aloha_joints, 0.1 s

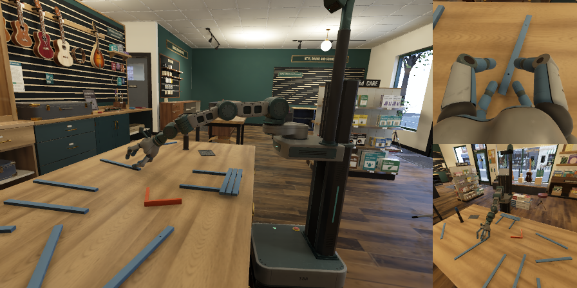R joints -29 14 86 33 18 12 146, 922 169 55, 77 -10 -63, -54 -64 -55, 56, tips 0 -37 157, 38 0 158, 0 37 157, -38 0 157. Torso joints 589. Base. Camera 474 1295 398, 2 -98 -21, -100 -3 4
[-0.513, 0.252, 1.498, 0.573, 0.307, 0.212, 2.544, 0.35, 0.000, -0.037, 0.157, 0.038, 0.000, 0.158, 0.000, 0.037, 0.157, -0.038, 0.000, 0.157, 0.589, 0.000, 0.000, 0.000]

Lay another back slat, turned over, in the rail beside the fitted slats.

[-0.486, 0.220, 1.543, 0.528, 0.309, 0.210, 2.546, 0.35, 0.000, -0.037, 0.158, 0.038, 0.000, 0.158, 0.000, 0.038, 0.158, -0.038, 0.000, 0.157, 0.589, 0.000, 0.000, 0.000]
